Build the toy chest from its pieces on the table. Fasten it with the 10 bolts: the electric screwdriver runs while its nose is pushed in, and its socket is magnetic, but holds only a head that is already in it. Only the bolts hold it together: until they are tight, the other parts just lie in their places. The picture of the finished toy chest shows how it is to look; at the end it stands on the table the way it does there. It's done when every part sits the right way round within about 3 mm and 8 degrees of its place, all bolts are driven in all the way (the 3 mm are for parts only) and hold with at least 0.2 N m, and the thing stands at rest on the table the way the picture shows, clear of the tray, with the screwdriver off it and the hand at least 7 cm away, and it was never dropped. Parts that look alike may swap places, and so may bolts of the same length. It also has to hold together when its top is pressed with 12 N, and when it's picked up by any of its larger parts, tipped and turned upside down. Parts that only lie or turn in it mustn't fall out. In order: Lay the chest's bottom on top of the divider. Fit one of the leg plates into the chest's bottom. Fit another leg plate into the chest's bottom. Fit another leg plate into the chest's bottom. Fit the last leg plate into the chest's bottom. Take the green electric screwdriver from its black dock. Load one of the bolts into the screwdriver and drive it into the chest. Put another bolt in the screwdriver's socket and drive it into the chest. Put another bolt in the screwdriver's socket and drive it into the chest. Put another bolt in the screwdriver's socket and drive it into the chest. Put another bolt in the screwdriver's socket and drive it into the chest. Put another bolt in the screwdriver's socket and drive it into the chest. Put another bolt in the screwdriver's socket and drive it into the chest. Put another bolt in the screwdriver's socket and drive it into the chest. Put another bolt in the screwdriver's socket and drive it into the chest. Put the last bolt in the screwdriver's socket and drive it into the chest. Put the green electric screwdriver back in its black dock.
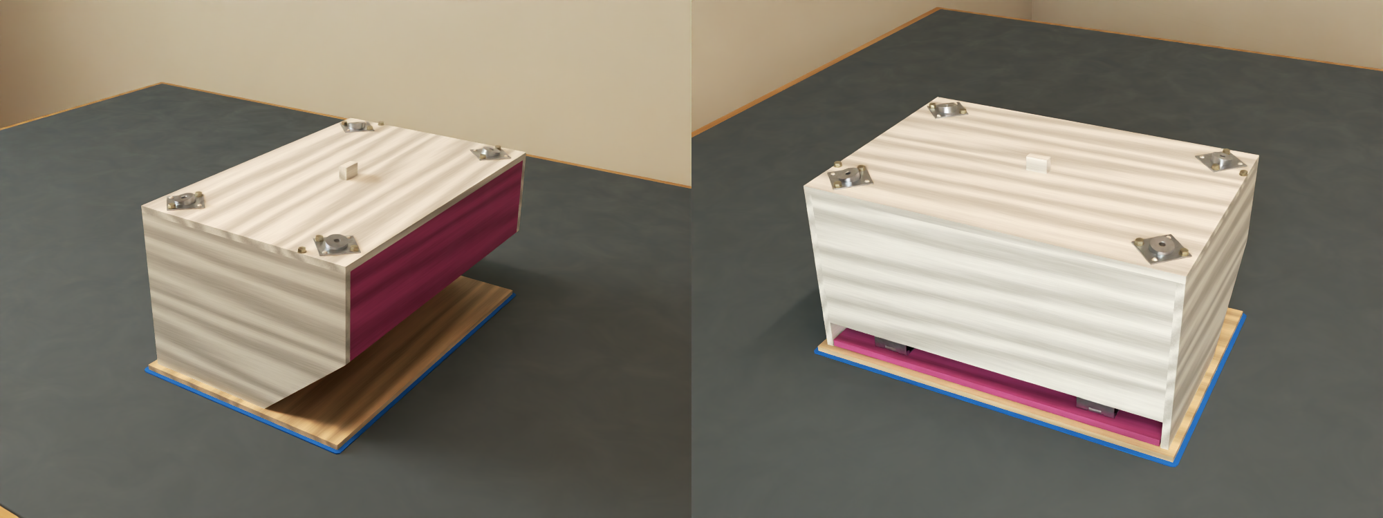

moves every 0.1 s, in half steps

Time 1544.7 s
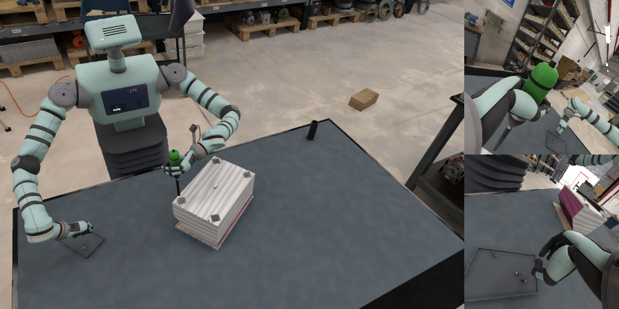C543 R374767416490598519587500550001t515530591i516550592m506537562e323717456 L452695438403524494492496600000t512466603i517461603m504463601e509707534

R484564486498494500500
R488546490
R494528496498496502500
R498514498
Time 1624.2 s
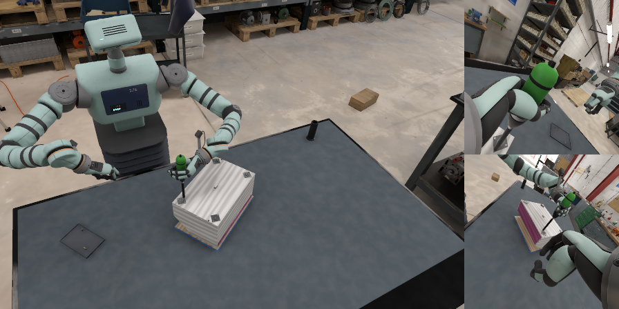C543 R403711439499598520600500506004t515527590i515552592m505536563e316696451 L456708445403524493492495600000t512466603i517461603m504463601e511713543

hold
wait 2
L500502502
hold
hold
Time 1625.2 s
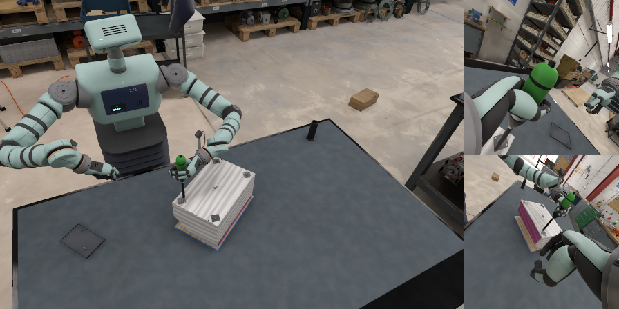C543 R403711439499598520600500506004t515527590i515552592m505536563e316696451 L456708445403524493492495600000t513466603i517461603m504463601e511713543

hold
hold
L500502502
hold
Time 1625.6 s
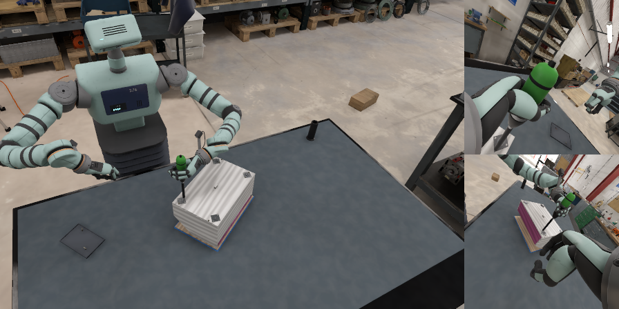C543 R403711439499598520600500506004t515527590i515552592m505536563e316696451 L456708445403524493492495600000t513466603i517461603m504463601e511713543

L498502502
hold
L498504502
hold
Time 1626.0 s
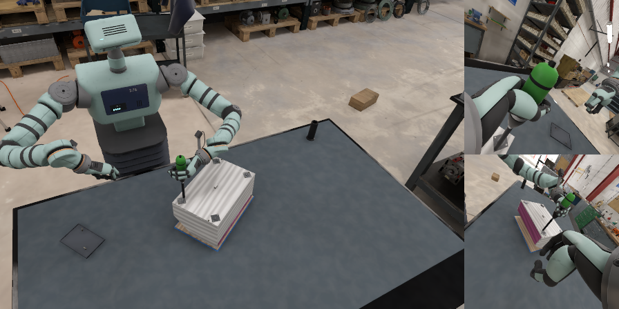C543 R403711439499598520600500506004t515527590i515552592m505536563e316696451 L455708445403524493492495600000t513466603i517461603m504463601e511713543

hold
hold
L500504502
hold
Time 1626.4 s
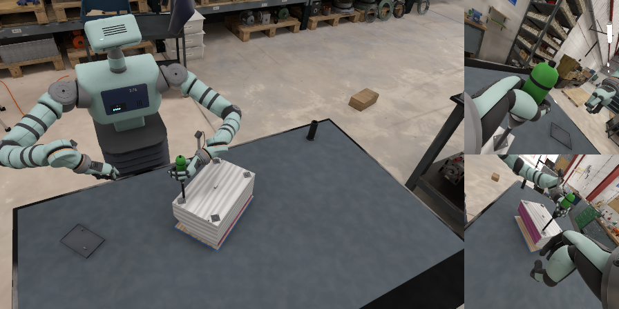C543 R403711439499598520600500506004t515527590i515552592m505536563e316696451 L455709445403524493492495600000t513466603i517461603m504463601e511714543

hold
L502502502
hold
L500504502
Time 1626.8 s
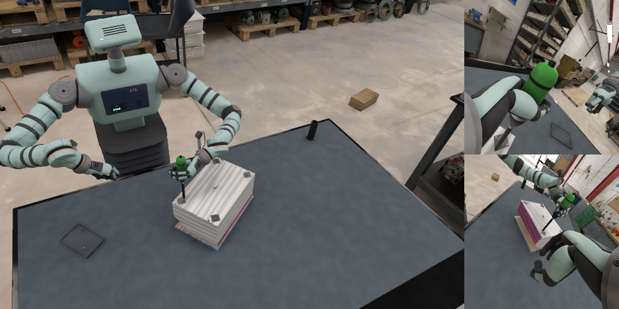C543 R403711439499598520600500506004t515527590i515552592m505536563e316696451 L456709445403524493492495600000t513466603i517461604m504463601e511714543

hold
hold
hold
hold
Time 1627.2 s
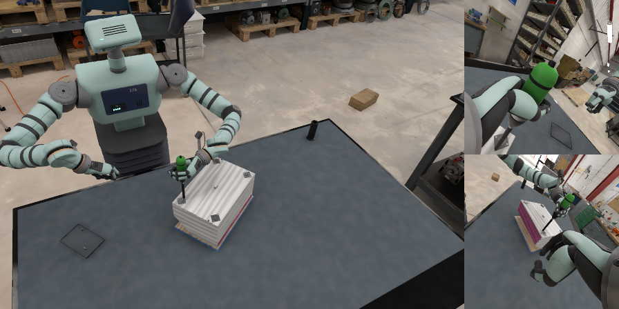C543 R403711439499598520600500506004t515527590i515552592m505536563e316696451 L456709445403524493492495600000t513466603i517461604m504463601e511714543

L498504502
hold
L500504502
hold
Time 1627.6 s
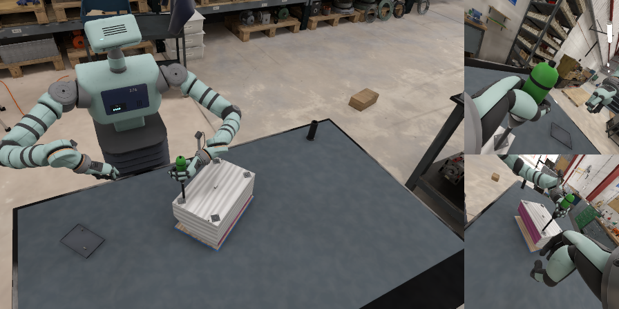C543 R403711439499598520600500506004t515527590i515552592m505536563e316696451 L456709445403524493492495600000t513466603i517461604m504463601e511714543

hold
L498504502
hold
hold
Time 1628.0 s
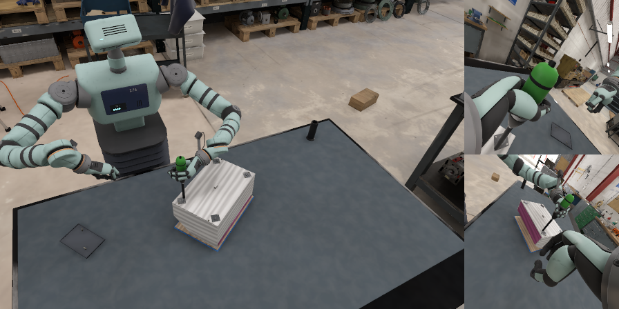C543 R403711439499598520600500506004t515527590i515552592m505536563e316696451 L455709445403524493492495600000t513466603i517461604m504463601e511714543

L500504500
hold
hold
hold
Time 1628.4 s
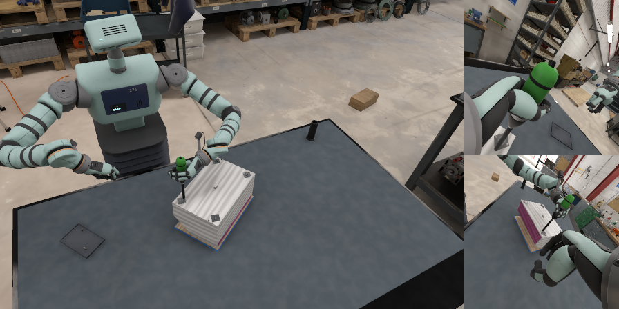C543 R403711439499598520600500506004t515527590i515552592m505536563e316696451 L456709445403524493492495600000t513466603i517461604m504463601e511714543

L500504504
hold
hold
hold
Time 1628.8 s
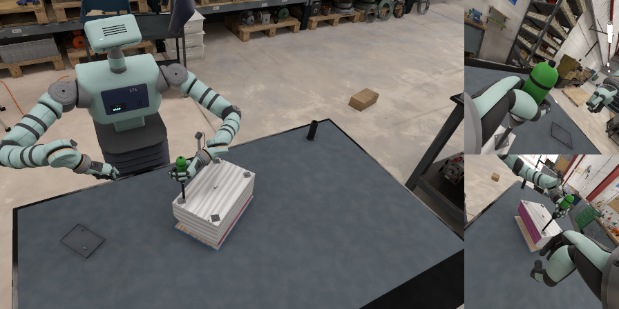C543 R403711439499598520600500506004t515527590i515552592m505536563e316696451 L456710445403524493492495600000t513466603i517461604m504463601e511714543

hold
hold
hold
hold
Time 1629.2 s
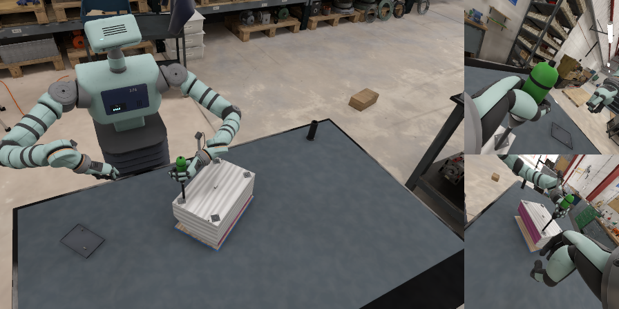C543 R403711439499598520600500506004t515527590i515552592m505536563e316696451 L456710445403524493491495599000t513466603i517461604m504463601e511714543

hold
L500500502
L500498504
L498494504
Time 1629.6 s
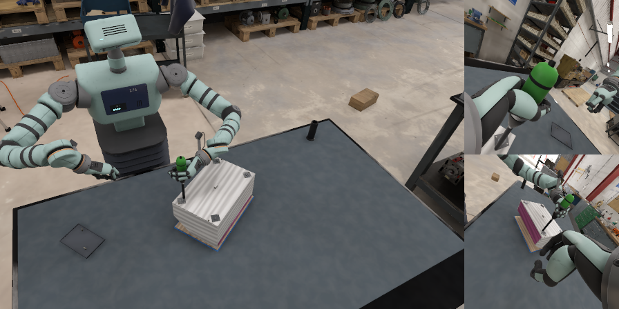C543 R403711439499598520600500506004t515527590i515552592m505536563e316696451 L456709445403524493492495600000t513466603i517461604m504463601e511714543

L498492502
L500490502
L500484502
L498474504
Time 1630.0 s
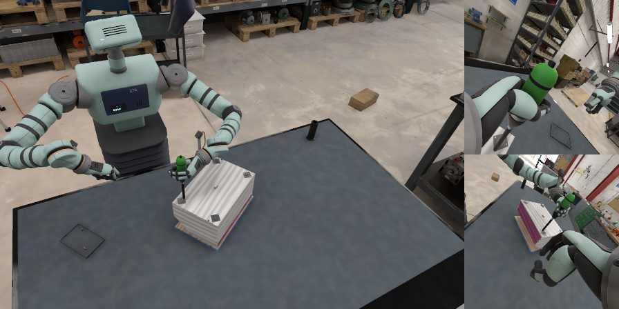C543 R403712439499598520600500506004t515527590i515552592m505536563e316696451 L456708445403523493492494600000t512466603i517461603m504463601e511713543

L498462504
L498448502
L498446502
L498456502
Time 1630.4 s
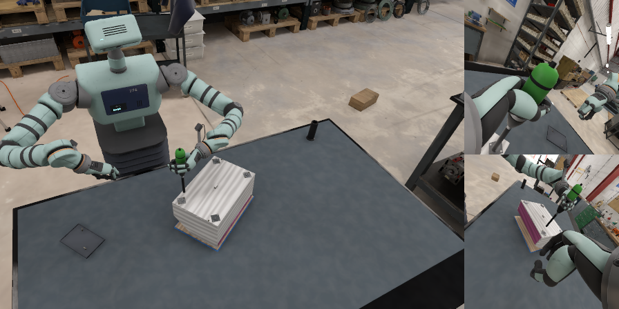C543 R403711439499598520600500506004t515527590i515552592m505536563e316695451 L456698445403523493492494600000t512466603i517461603m504463601e513708542

L498470502
hold
L500494504
hold
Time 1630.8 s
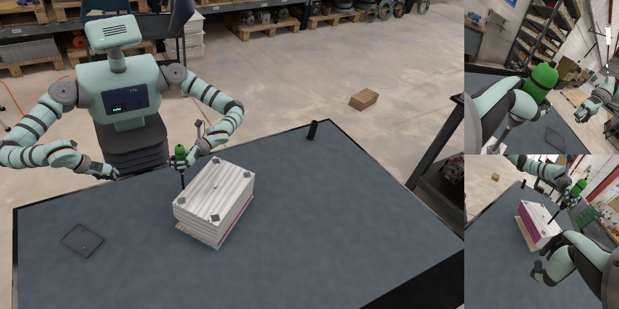C543 R403711439499598520600500506004t515527590i515552592m505536563e316696451 L455695445403523493492494600000t512466603i517461603m504463601e514706542

hold
hold
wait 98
R500498504e516524500
Re532556501
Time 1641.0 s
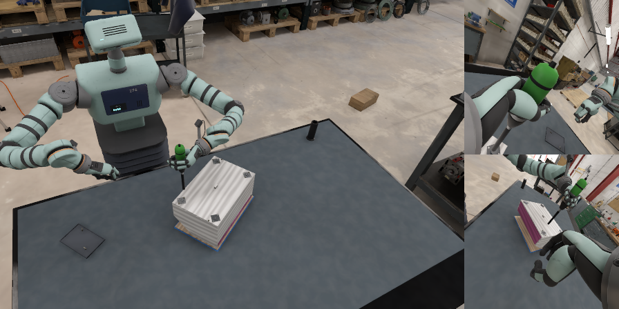C543 R403711439499598520600500506004t515527590i515552592m505536563e317698451 L456695445403523493492494600000t512466603i517461603m504463601e514706542

Re544570505
Re552570509
Re558564513
Re562558515
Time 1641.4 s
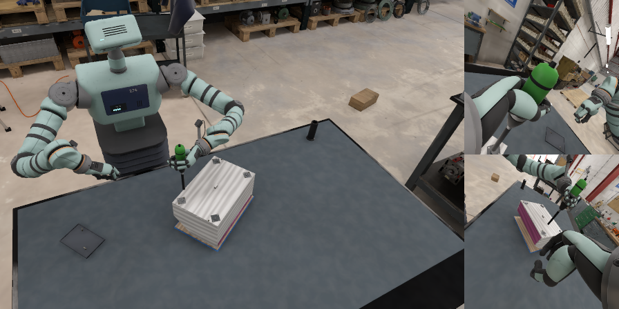C543 R403712439499598520600500506004t515527590i515552592m505536563e327712453 L456695445403523493492494600000t512466603i517461603m504463601e514706542

Re554544513
hold
R498496502
L498494502
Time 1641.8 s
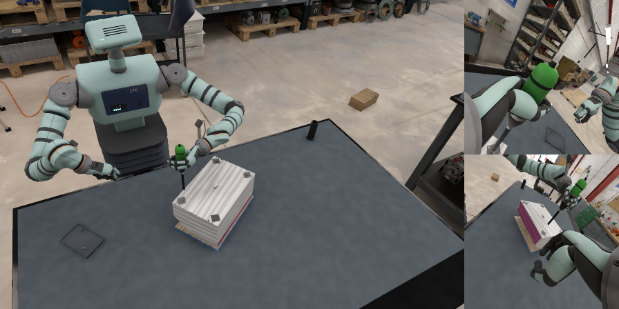C543 R403712439499598520600500506004t515527590i515552592m505536563e334718454 L456695445403523493492494600000t512466603i517461603m504463601e514706542

hold
hold
hold
hold
R498500500500504500500
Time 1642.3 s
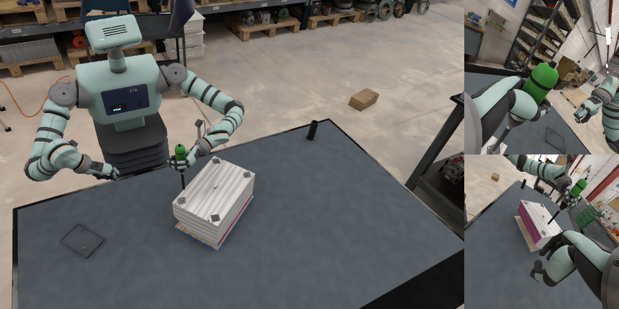C543 R403712439499598520600500506004t515527590i515552592m505536563e334718454 L456695445403523493492494600000t512466603i517461603m504463601e514706542

R494504498500510500500
R488512494500522500500e494524512
R480522490500534500500i500499500
R474530487500548500500t500501500
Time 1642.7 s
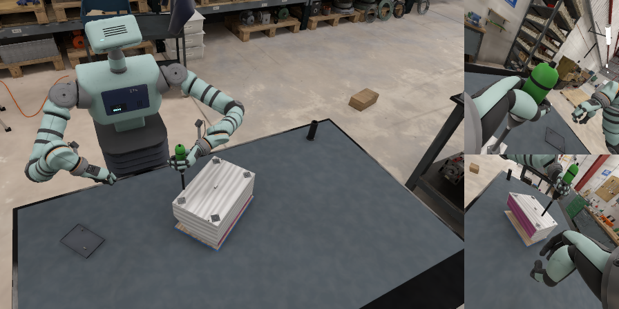C543 R401716437503598520599500485004t515527590i515552592m505536563e331722457 L456695445403523493492494600000t512466603i517461603m504463601e514706541

R470538483500560500500t500500501e473548537
R466544481500566500500t500501500i500498499m500500499
R464546481498570500500t500499500i500499500m500501500e477552547
R464548481498572500500t500501499i500498499
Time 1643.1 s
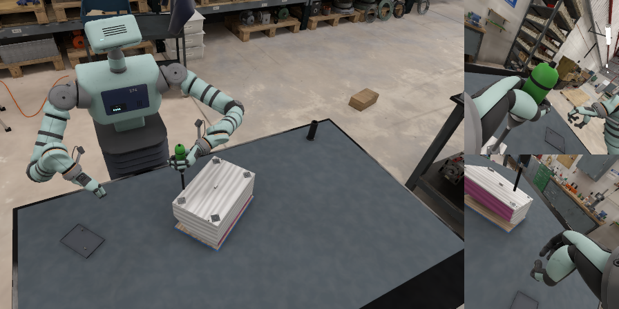C543 R393726432513598516578500438003t515527590i515551592m505536562e324733466 L456695445403523493492494600000t512466603i517461603m504463601e514706542

R466548483500570500500t499500500i500499500e485546546
R468548483500570500500t500501500
R472546485498572502500t500503499i500497499m500500498e501536542
R472546485498572502500t501505498i501495498m500500497
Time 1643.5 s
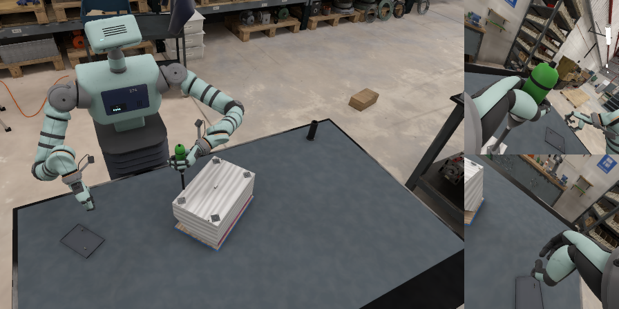C543 R386737427519598507535500406001t515529590i515549591m505537562e321742476 L456695445403523493492494600000t512466603i517461603m504463601e514706541

R470548483500570500500t500500501i500500501m500499500
R468552481500568500500t500500501i500502501m500500501
R468556481498566502500
R468566483498562502500m500500501
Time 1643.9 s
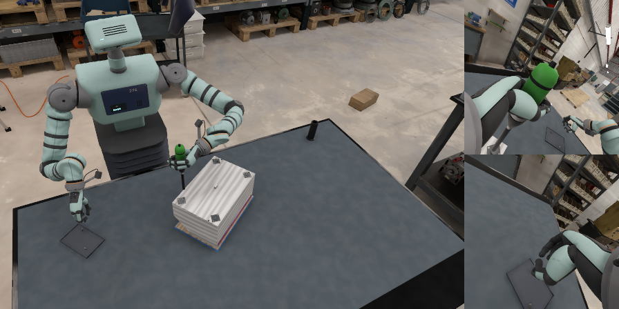C543 R379749422520598496484499401001t515530591i516549592m505537562e324749484 L456695445403523493492494600000t512466603i517461603m504463601e514706541

R470576485500556502500
R472586485500550502500
R474592485498546502500e500512522
R478586486498538500500
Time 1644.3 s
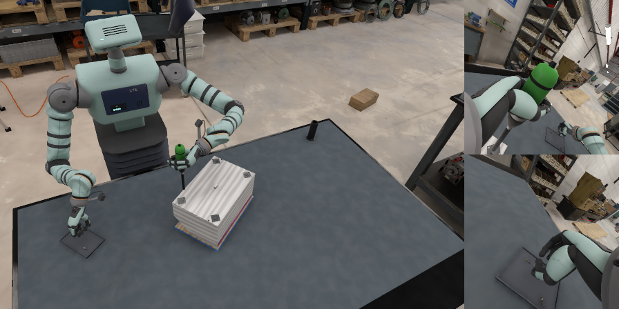C543 R373766418517598490452499412001t515530591i516550592m505536562e325753491 L456695445403523493492494600000t512466603i517461603m504463601e514706541

R480570488500530500500
R486550492500524500500
R492532498500516500500
R494516500
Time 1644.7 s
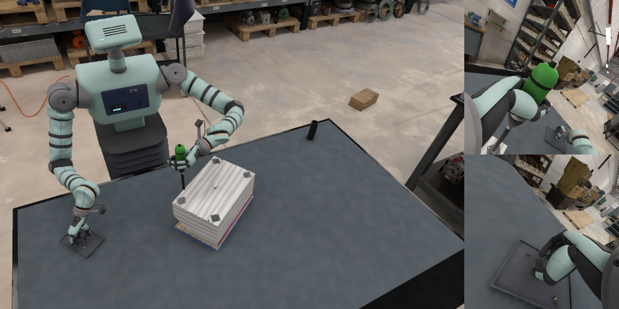C543 R369779416515598487436499423001t515530591i516550592m505536562e327754494 L456695445403523493492494600000t512466603i517461603m504463601e514706541

R496504502500502502500
hold
hold
L498496502
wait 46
R502498498t500499500
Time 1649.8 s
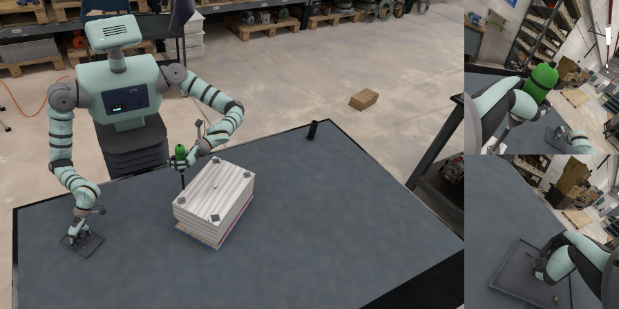C543 R369780416514598487436499423001t515530591i516550592m505536562e327754494 L456695445403523493492494600000t512466603i517461603m504463601e514706541

R506502492
R510506486498500498500t500497500i500502500
R514508482t500498500i499502500e505490476
R512510484
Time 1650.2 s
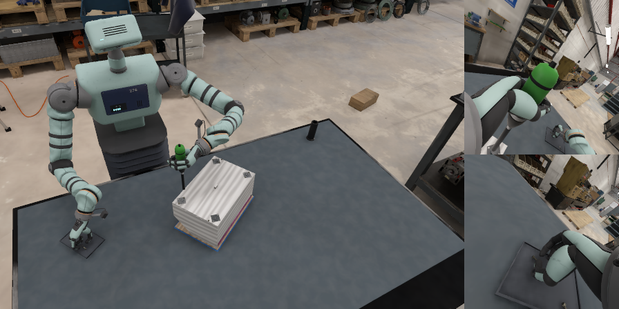C543 R371781413515598486436499423002t515528591i515550592m505536562e328753491 L456695445403523493492494600000t512466603i517461603m504463601e514706541

R506510492
R502508500500498500500
R498504502500494500500
R500502504500486500500
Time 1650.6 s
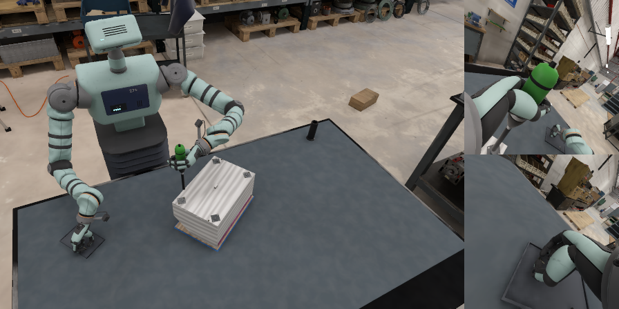C543 R372784411515598486438499422004t515527591i515552592m505536562e328752489 L456695445403523493492494600000t512466603i517461603m504463601e514706541

R502500506500472500500
R502496508500462500500
R500496508500456498500
R498496508500454498500e440472483
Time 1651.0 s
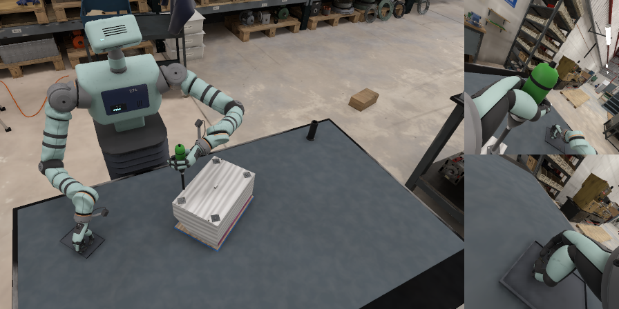C543 R373784413518598491460499408004t515527591i515552592m505536562e318750488 L456695445403523493492494600000t512466603i517461603m504463601e514706541

R500496510500454498500
R500496508500454498500
R498494508500454500500
R496494510500454500500
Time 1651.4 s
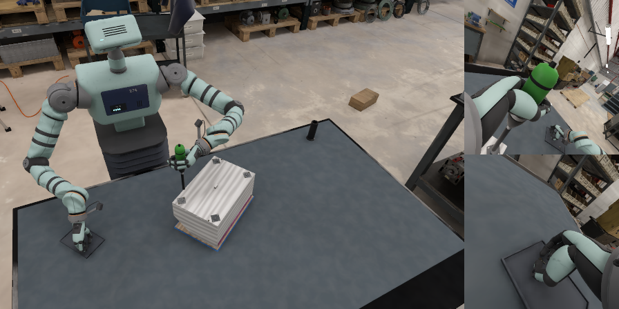C543 R374784415519598497494499400004t515527591i515552592m505536562e307743485 L456695445403523493492494600000t512466603i517461603m504463601e514706541

R498494510502452498500
R498496508502452498500
R496496506500454498500
R496496508500454500500
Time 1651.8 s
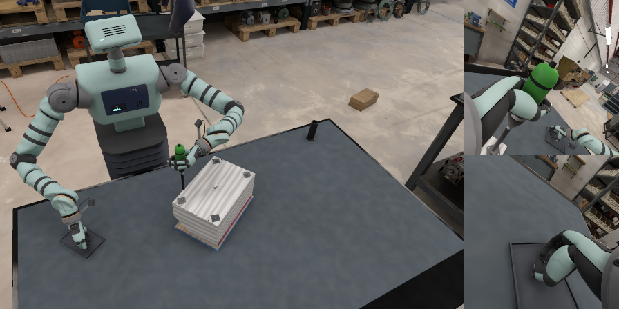C543 R374784416519598504525499403004t515527591i515552592m505536562e299735482 L455695445403523493492494600000t512466603i517461603m504463601e514706541

R496496508500452500500
R494496506502452498500
R494496506502454498500
R492496506500454500500
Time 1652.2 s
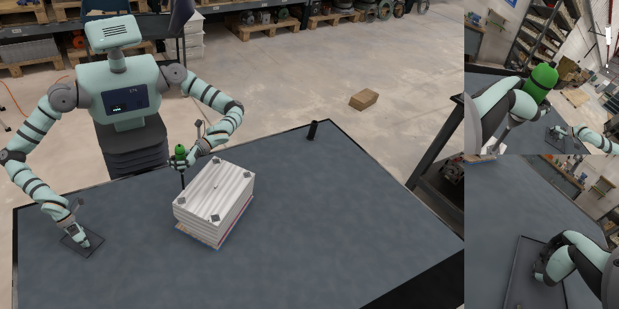C543 R373784418516598512561500421004t515527591i515552592m505536562e295726476 L455695445403523493492494600000t512466603i517461603m504463601e514706541

R492496504500454500500
R494496504500454500500
R494496506500454500500
R494494506502454498500
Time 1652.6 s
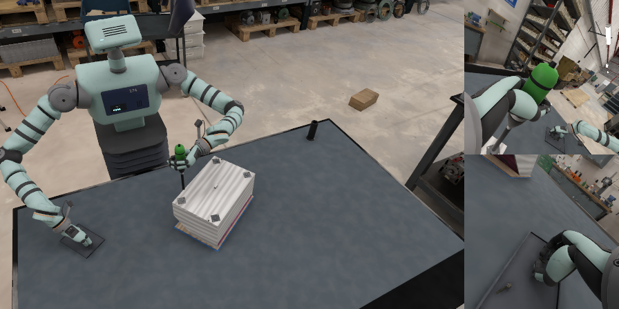C543 R372785419511598516582500443004t515527591i515552592m505536562e296722472 L455695445403523493492494600000t512466603i517461603m504463601e514706541

R494494504502454498500
R494496504500456500500
R494496502500460500500
R496494502500472500500
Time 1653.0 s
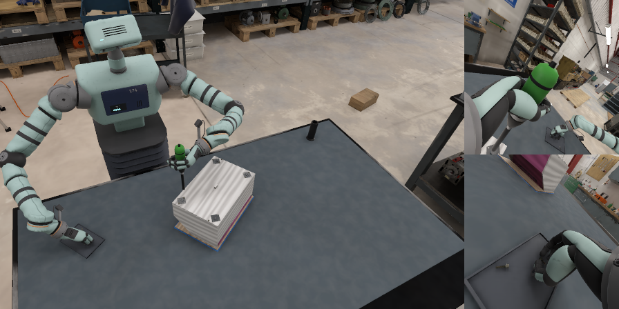C543 R370784420505598520597499477004t515527591i515552592m505536562e301723469 L455695445403523493492494600000t512466603i517461603m504463601e514706541

R496490502500486500500
R496486500i500499500
R494478494
R490476486500500502500t500502499i500499499
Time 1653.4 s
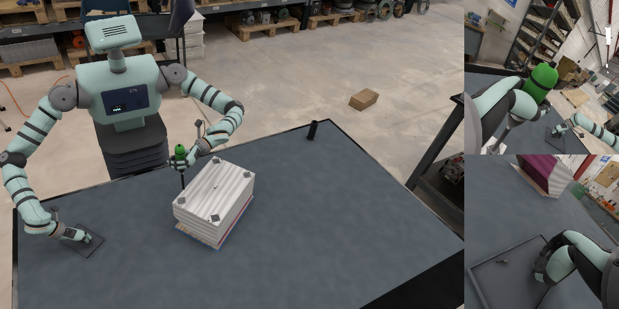C543 R369782419504598520599499483004t515527591i515551592m505536562e301722468 L455695445403523493492494600000t512466603i517461603m504463601e514706541

R488482478t500505498i500497498m500500499
R488490482t500507497i501494497m500500497
R494494492t501509496i502493496
Rt501506498i501494498m500500497
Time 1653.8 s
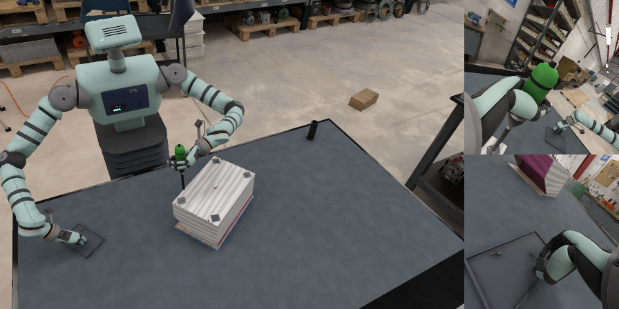C543 R367780416503598521599500483000t515532588i516547590m505536561e302720466 L455695445403523493492494600000t512466603i517461603m504463601e514706541

Rt500496503i499503503m500500502
Rm500500503
Rm500500502
Rm500500501
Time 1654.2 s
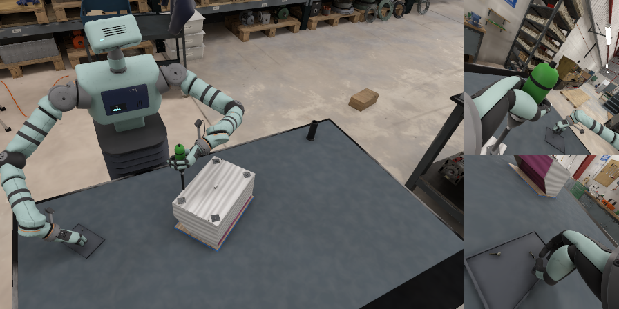C543 R367780415503598521599500483000t515530591i515549592m505536562e302720466 L455695445403523493492494600000t512466603i517461603m504463601e514706541

Ri500501500
hold
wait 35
R502498504498504500500
R504502506498512500500
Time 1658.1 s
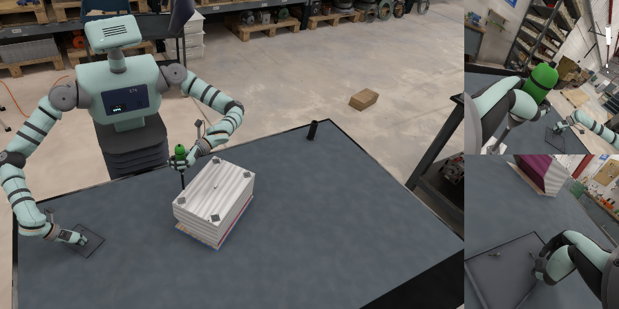C543 R367780416504598520598500481001t515530591i515549592m505536562e302720467 L455695445403523493492494600000t512466603i517461603m504463601e514706541

R506506510500520498500
R508508512500528498500
R510508512500528500500
R508510510500522500500
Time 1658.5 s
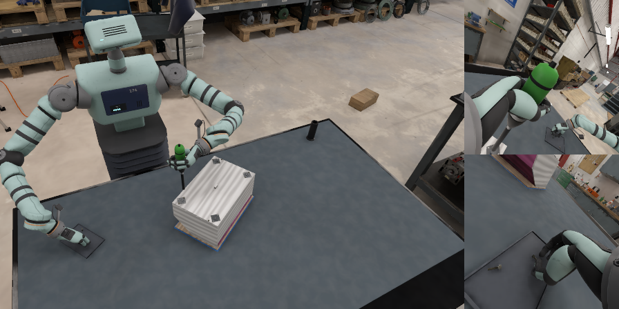C543 R369783417508598519593500463001t515530591i515549592m505536562e299721470 L455695445403523493492494600000t512466603i517461603m504463601e514706541

R506510506500514500500
R502512506
R500510504500502500500
R498504502
